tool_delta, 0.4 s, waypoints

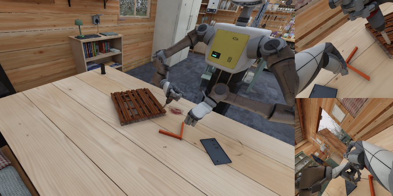R 240 374 584, 88 8 -46, -45 -11 -89, 0, tips 25 82 120, 25 84 101, 6 44 76, -12 37 70. L 276 520 530, -13 99 9, 78 4 63, 0, tips 19 -46 123, 20 -57 123, 7 -47 74, -11 -45 66. Base. Camera 605, 5 57 82, 100 -9 0

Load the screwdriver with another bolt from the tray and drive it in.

R497500500500499500501t503514488i500494498m500501497r499503496 L500502501501500500500t501498499i500502499m500500500r500500500 B500500500
